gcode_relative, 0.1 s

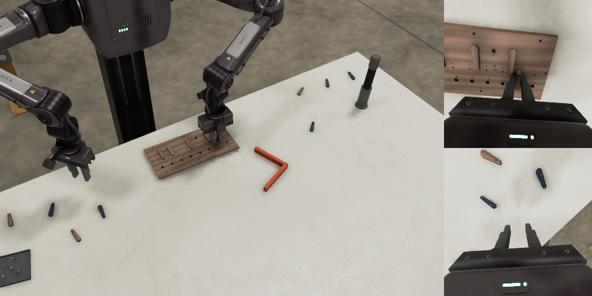R 389 -330 92, 0 1 -100, -76 -64 -1, 32. L 419 130 30, 0 0 -100, 4 100 0, 13. Base. Camera 1348 -391 1148, -58 34 -74, 51 86 0

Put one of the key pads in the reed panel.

T2 G91 G1 X-0.9 Y0.3 Z-2.1 A0.0 B0.0 C0.0 S0.0
